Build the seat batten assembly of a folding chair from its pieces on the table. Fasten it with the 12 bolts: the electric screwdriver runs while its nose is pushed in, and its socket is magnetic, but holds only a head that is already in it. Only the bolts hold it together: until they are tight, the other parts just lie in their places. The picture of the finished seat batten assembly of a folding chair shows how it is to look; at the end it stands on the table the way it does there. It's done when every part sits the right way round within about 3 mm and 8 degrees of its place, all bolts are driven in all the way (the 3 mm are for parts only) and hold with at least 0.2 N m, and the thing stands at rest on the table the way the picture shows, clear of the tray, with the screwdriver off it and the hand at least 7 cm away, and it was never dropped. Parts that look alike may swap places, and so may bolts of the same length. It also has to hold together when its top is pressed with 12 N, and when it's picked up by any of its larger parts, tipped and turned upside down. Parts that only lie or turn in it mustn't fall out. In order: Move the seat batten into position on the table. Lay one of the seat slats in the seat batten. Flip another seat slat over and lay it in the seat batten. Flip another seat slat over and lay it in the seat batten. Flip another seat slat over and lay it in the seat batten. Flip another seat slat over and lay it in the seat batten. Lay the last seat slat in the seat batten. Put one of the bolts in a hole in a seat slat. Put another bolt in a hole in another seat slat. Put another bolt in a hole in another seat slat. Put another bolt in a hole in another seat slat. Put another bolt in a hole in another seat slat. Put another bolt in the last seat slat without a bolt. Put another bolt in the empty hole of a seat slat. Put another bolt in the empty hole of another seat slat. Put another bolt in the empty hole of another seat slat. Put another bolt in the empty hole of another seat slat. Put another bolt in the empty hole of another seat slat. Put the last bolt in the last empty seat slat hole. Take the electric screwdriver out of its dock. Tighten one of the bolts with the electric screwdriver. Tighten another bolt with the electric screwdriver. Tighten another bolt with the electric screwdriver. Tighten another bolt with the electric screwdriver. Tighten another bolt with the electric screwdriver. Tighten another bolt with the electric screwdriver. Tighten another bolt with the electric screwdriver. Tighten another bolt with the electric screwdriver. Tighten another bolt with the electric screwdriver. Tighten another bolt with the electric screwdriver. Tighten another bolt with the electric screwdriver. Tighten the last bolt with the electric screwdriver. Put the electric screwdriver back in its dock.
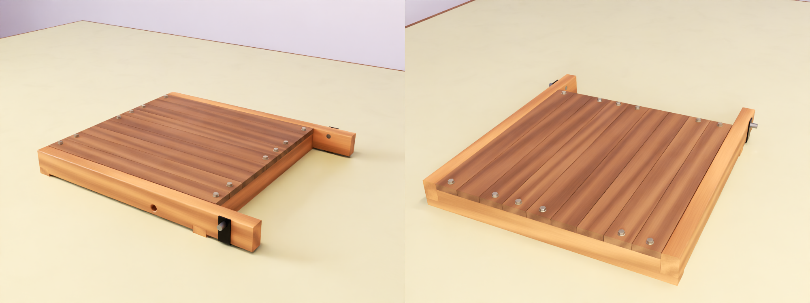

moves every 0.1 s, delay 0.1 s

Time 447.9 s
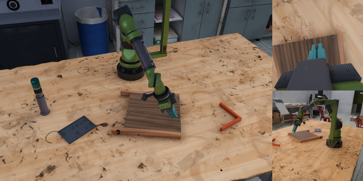C539 R542696447544590502489507401006e485601502

R512501513504498529500
R512501513503498530500
R512501513502499530500
R512501512501499529500
R513501512500498529500
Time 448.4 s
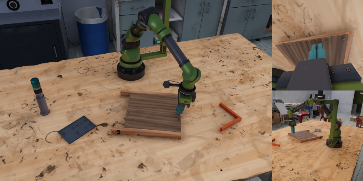C539 R549696454485598510487508401006e512603504

R514502512499498528500
R512505511499498524500
R509507509499498519500
R505508505499499511500
R501509502499500505500
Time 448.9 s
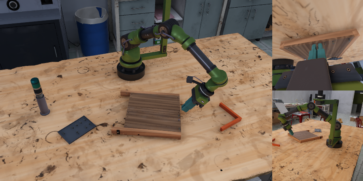C539 R555698460445583507488501401006e535617505

R500506500500500501500
hold
R500500500
hold
hold
hold
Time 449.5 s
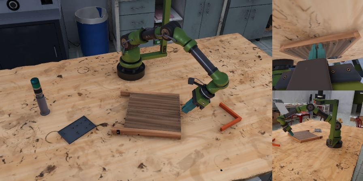C539 R555700460443582507488500401006e538620505

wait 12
R498500501
R493501501
R491502501
R492504502
R495503502
hold
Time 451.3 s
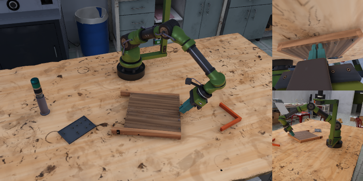C539 R552701460443582507488500401006e536618505

hold
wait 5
R499500499
hold
hold
hold
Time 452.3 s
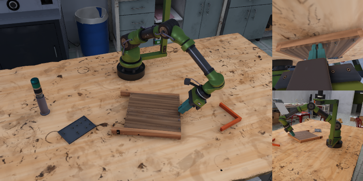C539 R551701460443582507488500401006e536617505

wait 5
R500501500
hold
R500502500
R500502500
R500502500
R500502500
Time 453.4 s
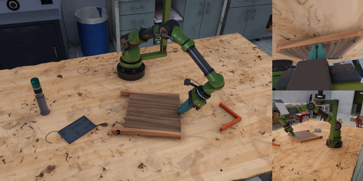C539 R551702460443582507488500401006e536618505

R500502500
hold
R500501500
R500502500
R500502500
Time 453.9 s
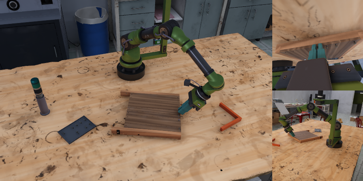C539 R551703460443582507488500401006e536618505

R500502500
R500502500
hold
hold
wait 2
Re506499506
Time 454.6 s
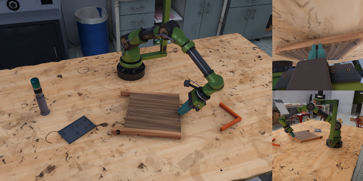C539 R551704460443582507488500401006e536619504

R500500500500500500514
R500500500500500500504
hold
hold
R500499500
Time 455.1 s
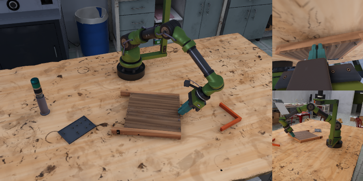C539 R551704460443582507488500401011e538619506

R501497500
R502494500
R502492500
R501493500
hold
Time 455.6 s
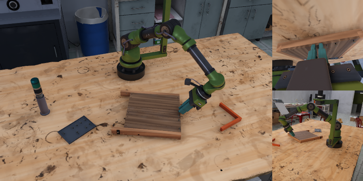C539 R552702460443582507488500401010e537618506

hold
hold
hold
hold
hold
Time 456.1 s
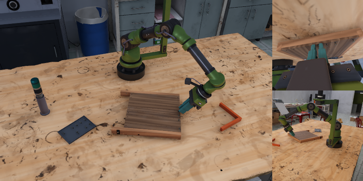C539 R552701460443582507488500401010e537618506

hold
hold
hold
hold
hold
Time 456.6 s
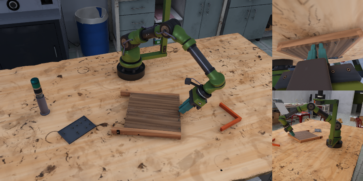C539 R552701460443582507488500401010e537618506

hold
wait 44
R500497499
R500492499
R492489497500501499500
R477489494500504497500
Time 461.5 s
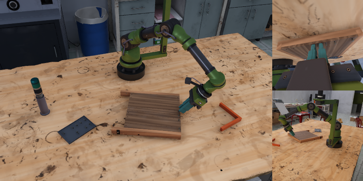C539 R552699460443582507488500401010e537617507

R464492491501506495500
R457496489501507494500
R453499488500508494505
R452500489500508493500
R452501490500508493500
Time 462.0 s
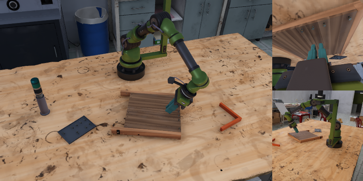C539 R536696456451586512479502402010e524608505

R452501489499509493500
R453502489498509492500
R453502489498509492500
R453502489498509493500
R453501488497509493500
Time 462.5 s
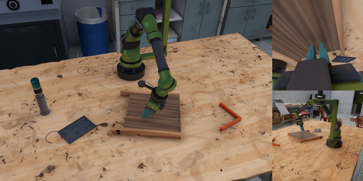C539 R509697451466592517464504407015e508602503

R453501487496509493500
R453501487496509493500
R453501487496509493500
R453502487495509494500
R453502486495509494500
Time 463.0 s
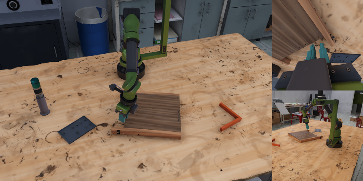C539 R481698443484597516447505415015e492602501

R453502487495508495500
R453501487494508495500
R453502486494508496500
R453503486494508497500
R455505487495507497500
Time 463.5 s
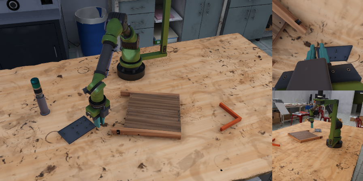C539 R458698437494600508436503423015e478606499

R460508489496505497500
R470512492496504498500
R482513495497503499500
R493512498
R499508499
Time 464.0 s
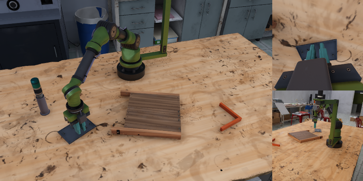C539 R437704431500600500428500431015e466615496

hold
hold
R500500500
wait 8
R499500501500500500497
R497502503
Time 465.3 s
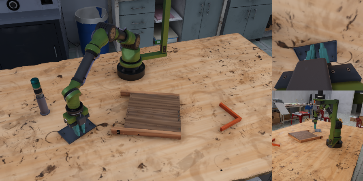C539 R436706431500600500428500431015e466616495

R494504506500500500507
R491507510500499500500
R490508511
R492508509500499500500
R495508505
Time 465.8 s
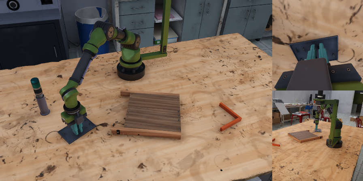C539 R432709436500600500429500430012e464615497

R498507502
R500505501
hold
R500501500500500500488
hold
hold
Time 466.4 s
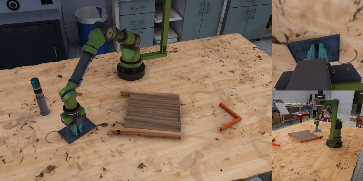C539 R431711437500600500429500430012e463616497

hold
hold
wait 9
R500496500
R500490500
R509483500500498500500
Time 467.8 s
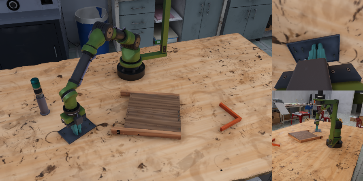C539 R431711437500600500429500430006e463616497

R521479501500496500500
R534481502500494500500
R543487504500493500500
R548492504501492500500
R549494503501491500500
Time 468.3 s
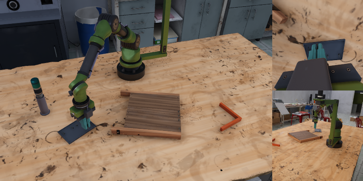C539 R445702437500600499435500424006e470607501

R550496503500490500500
R550496502500490500500
R550496502500490500500
R550497502500490500500
R549497502500490500500
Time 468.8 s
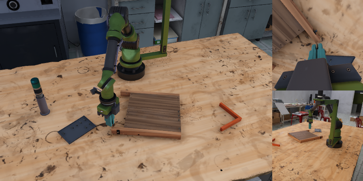C539 R472699438499600500450500414006e482601504

R550496503501490499500
R550496504501490499500
R549496503500490500500
R549497502500490500500
R549497502500491500500
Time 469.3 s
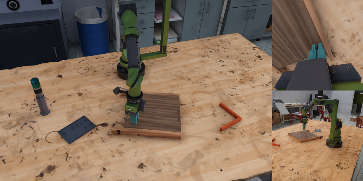C539 R499697440500600500467500406006e492599505

R550498503500491500500
R550499504500491499500
R545502503500493499500
R539504502500494500500
R530508502500495500500
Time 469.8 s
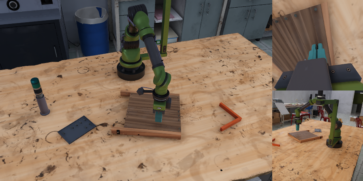C539 R523697441500600500482500402006e502600504

R519512502499497500500
R509513501499498500500
R503510500
R500506500
R499503500
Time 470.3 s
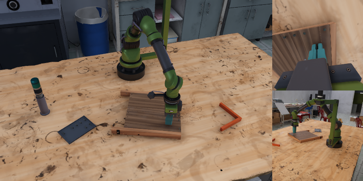C539 R535702442499600499489499401006e506604501

hold
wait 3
R500500500
R500501500501501500500
R500502500
R499503500
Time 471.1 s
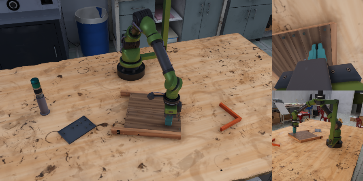C539 R535703442500600500488500401006e506604501

hold
R500501500500500500514
R500500500500500500509
hold
hold
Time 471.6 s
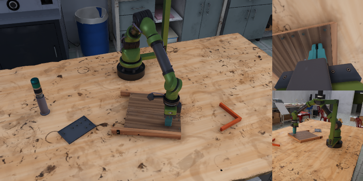C539 R535704442500600500488500401006e506605500

hold
hold
hold
hold
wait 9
R501499500500500499500
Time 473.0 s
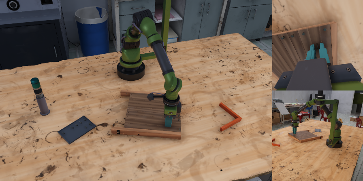C539 R535704442500600500488500401015e506605500

R501497500500500496500
R501494500499500492500
R503493500498500484500
R504492500498500477500
R503491500497500474500
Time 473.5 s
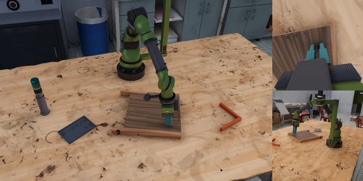C539 R536701442517598498488501401015e500602501

R503491500497500474500
R503491499497500476500
R502492499498500480500
R501494500498500487500
R500497500499500493500
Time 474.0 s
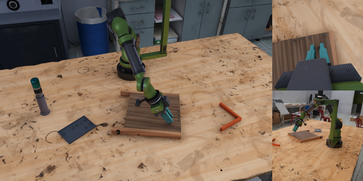C539 R537697441556583493488500401015e478603502

R500499500500500497500
hold
R500500500
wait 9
R500501500499500498497
R500503500499501494507
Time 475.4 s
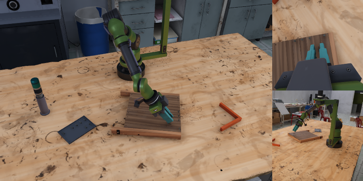C539 R537696441559580493488500401015e474605502

R499507500499502491500
R498509499499503488500
R499509499499502489500
R499508499499501494500
R500506500
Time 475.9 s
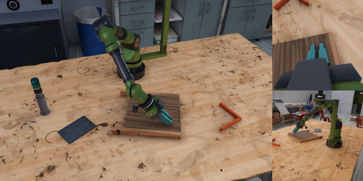C539 R537700441570570490485500401012e463612499

hold
R500501500500500500488
hold
hold
hold
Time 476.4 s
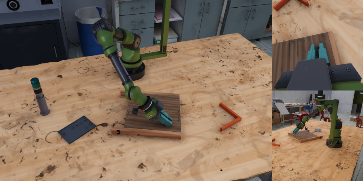C539 R537702441572568489485500401012e462614499

hold
hold
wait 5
Re489507500
hold
hold
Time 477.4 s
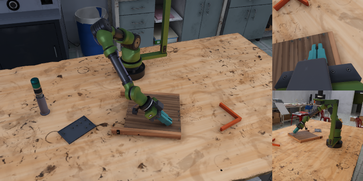C539 R537702441572568489485500401006e460615499

R500495501
R501490501
R505488508503499506500
R510488517506498513500
R513491523508497520500
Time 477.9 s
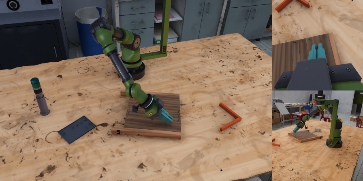C539 R537699442572569489485500401006e462612500

R513496526510496524500
R514498527509497526500
R513499526508497526500
R512500525506497526500
R511501524505497527500
